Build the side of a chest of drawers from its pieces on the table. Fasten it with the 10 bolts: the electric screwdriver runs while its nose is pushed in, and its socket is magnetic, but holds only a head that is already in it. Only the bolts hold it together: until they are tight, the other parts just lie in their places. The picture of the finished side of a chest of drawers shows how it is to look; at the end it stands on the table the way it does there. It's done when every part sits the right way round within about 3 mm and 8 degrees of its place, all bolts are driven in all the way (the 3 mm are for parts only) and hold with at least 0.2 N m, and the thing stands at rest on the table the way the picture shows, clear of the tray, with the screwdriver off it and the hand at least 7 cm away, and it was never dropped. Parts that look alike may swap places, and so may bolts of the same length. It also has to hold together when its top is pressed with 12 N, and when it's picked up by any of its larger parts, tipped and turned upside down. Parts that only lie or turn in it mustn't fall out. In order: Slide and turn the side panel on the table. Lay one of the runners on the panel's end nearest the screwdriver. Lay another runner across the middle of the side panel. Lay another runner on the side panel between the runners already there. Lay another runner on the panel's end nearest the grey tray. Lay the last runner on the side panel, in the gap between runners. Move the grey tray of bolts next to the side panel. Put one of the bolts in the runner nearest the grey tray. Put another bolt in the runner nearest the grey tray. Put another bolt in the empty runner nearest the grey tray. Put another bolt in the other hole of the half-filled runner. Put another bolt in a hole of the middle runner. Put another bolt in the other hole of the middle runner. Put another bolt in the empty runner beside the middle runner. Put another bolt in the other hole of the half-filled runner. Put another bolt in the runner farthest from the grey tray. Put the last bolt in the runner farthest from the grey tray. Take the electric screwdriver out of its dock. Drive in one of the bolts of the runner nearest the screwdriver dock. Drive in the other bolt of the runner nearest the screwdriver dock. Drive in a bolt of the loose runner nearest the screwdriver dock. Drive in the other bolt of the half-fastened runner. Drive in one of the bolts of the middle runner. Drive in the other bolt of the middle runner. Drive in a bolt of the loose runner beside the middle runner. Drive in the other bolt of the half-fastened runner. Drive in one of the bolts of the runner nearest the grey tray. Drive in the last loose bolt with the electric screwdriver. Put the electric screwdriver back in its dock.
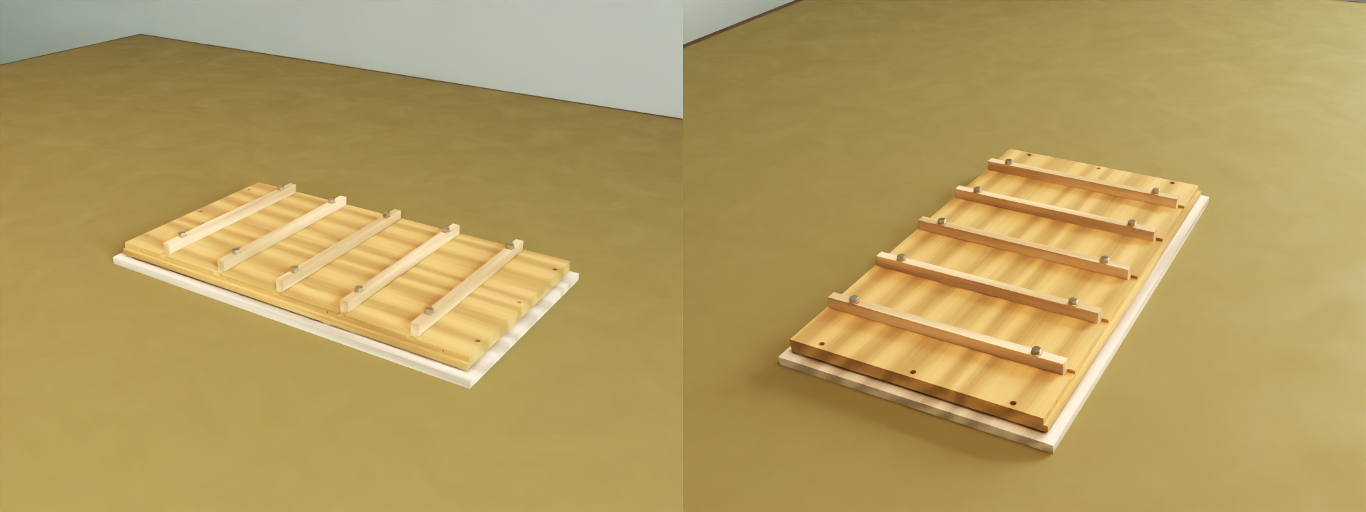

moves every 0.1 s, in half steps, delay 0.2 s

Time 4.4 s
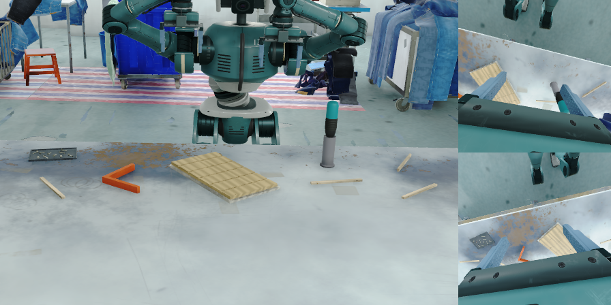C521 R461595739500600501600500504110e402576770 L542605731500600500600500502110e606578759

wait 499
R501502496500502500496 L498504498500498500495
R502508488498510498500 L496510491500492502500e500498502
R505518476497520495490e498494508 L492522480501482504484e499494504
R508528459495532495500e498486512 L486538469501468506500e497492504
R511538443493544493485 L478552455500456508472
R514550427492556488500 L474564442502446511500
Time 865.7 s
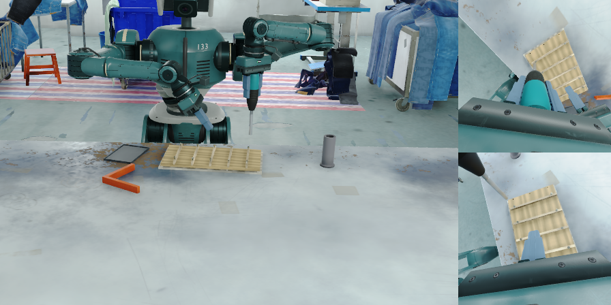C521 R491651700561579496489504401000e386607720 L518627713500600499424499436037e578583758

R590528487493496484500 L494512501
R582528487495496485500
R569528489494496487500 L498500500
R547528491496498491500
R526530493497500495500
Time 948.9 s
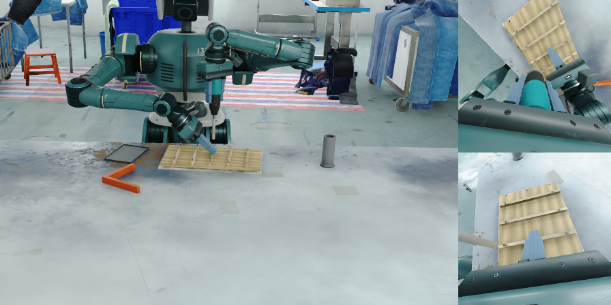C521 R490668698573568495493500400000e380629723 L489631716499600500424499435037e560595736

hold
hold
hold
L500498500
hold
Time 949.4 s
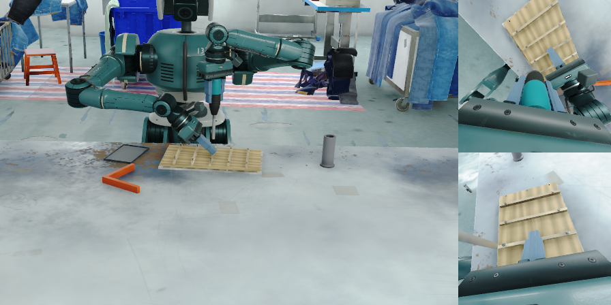C521 R490668698574567495493500400000e379629723 L489631716499600500424499435037e560595736

hold
hold
Re503526507
hold
hold
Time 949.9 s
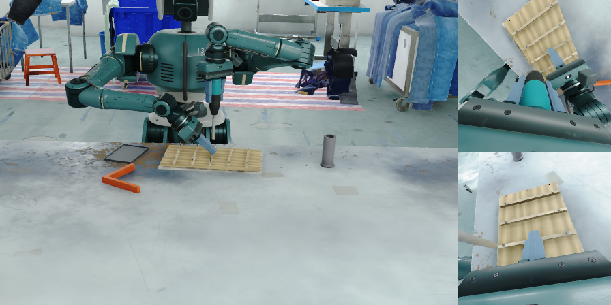C521 R490668698574567495493500400000e380631723 L489631716499600500424499435037e560594736

hold
hold
hold
hold
R500508502
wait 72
L502504498
L505508497
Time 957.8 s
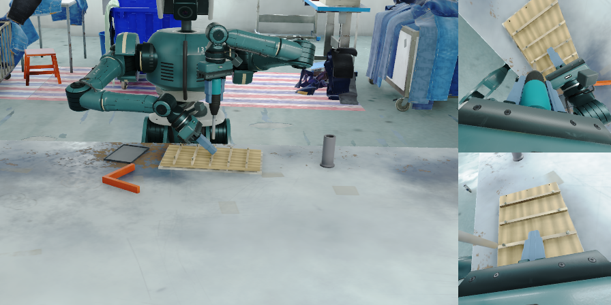C521 R490668698574567495493500400000e380632724 L489631716499600500424499435037e560594736

L505510495
L505510495
L502510498
L500510500
L500510500
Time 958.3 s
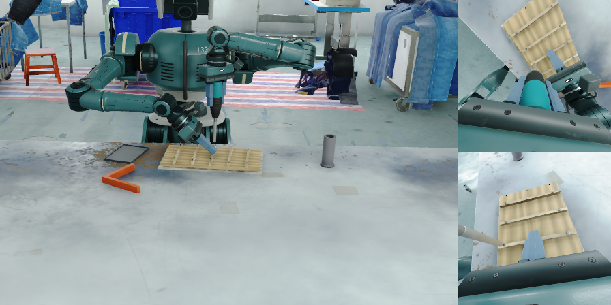C521 R490668698574567495493500400000e380632724 L490634715499600500424499435037e561596736

L500508498
L500508498
L500510500
L500510500
L500512500
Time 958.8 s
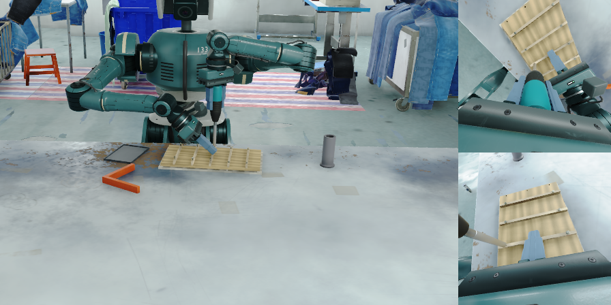C521 R490668698574567495493500400000e380632724 L490637715500600499424499435037e561597736

hold
hold
hold
L500508500
hold
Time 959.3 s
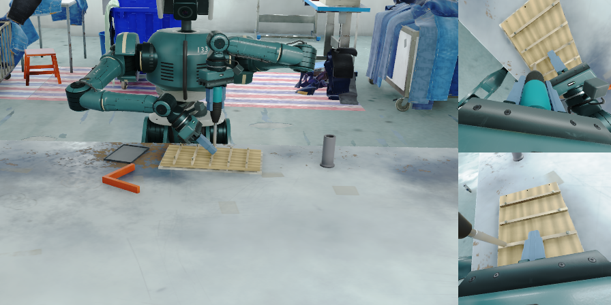C521 R490668698574567495493500400000e380632724 L490637715500600499424499435037e561598736

L500510500
hold
hold
hold
hold
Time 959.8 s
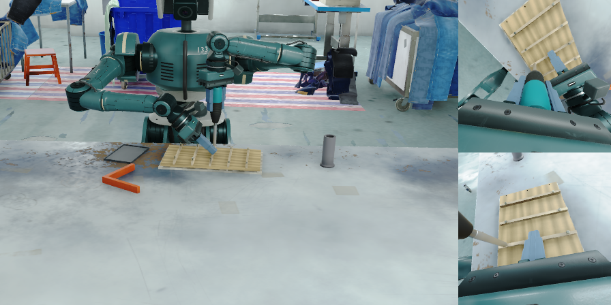C521 R490668698574567495493500400000e380632724 L490638715500600499424499435037e561598736

L500510500
hold
hold
hold
hold
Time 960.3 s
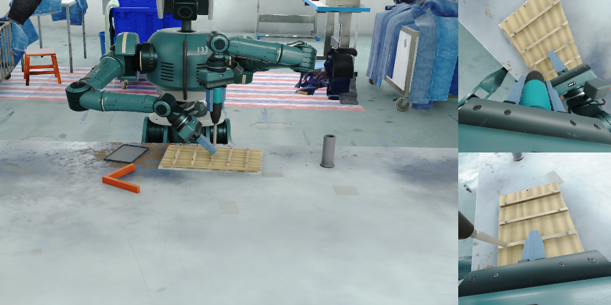C521 R490668698574567495493500400000e380632724 L490638715500600499424499435037e561598736

hold
L500510500
hold
hold
hold
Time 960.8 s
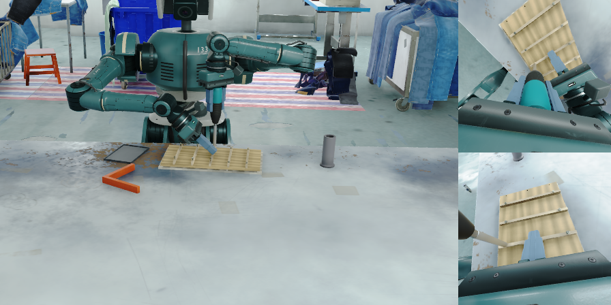C521 R490668698574567495493500400000e380632724 L490638715500600499424499435037e561598736

hold
L500510500
hold
hold
hold
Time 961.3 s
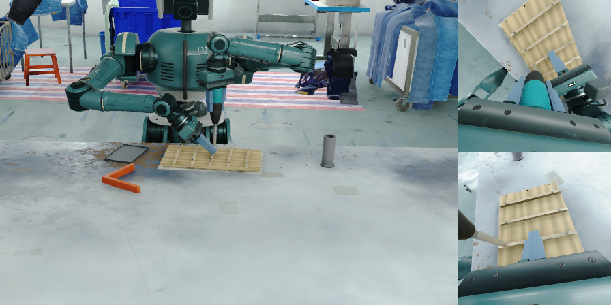C521 R490668698574567495493500400000e380632724 L490638715500600499424499435037e561598736

hold
L500510500
hold
hold
hold
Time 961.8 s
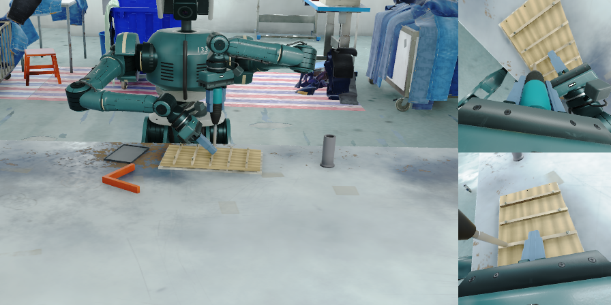C521 R490668698574567495493500400000e380632724 L490639715499600499424499435037e561598736

hold
L500510500
hold
hold
hold
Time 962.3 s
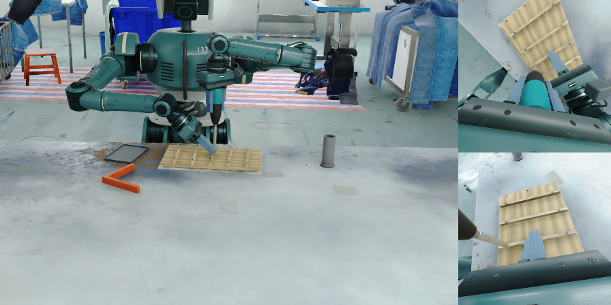C521 R490668698574567495493500400000e380632724 L490639715499600499424499435037e561598736

hold
hold
L500510500
hold
hold
